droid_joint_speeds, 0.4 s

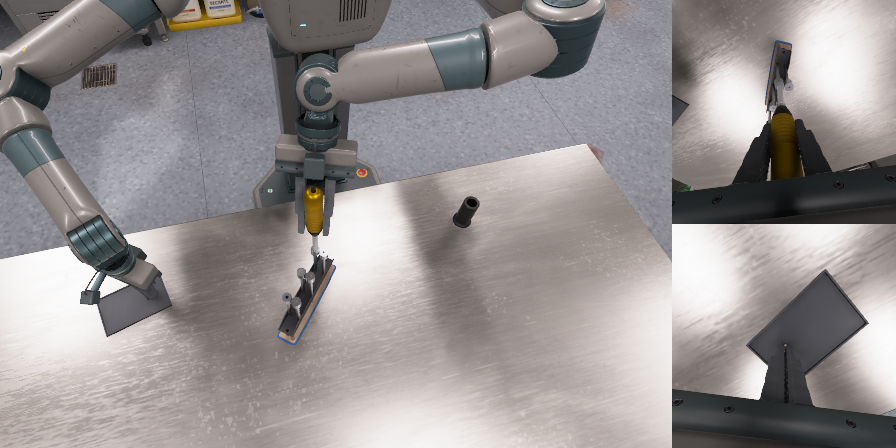R joints 42 70 -64 97 -108 73 63, 499 -524 15, 0 0 -100, -59 -81 0, 2. L joints 100 2 -99 106 -108 77 -92, 559 -146 273, 39 -14 -91, 34 94 0, 33. Torso joints 750. Camera 922 -217 922, -48 15 -87, 25 97 3

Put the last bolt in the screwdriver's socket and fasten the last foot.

[0.00, 0.00, 0.00, 0.00, 0.00, 0.00, 0.00, 1.00, 0.00, 0.00, 0.00, 0.00, 0.00, 0.00, 0.01, 1.00, 0.000]
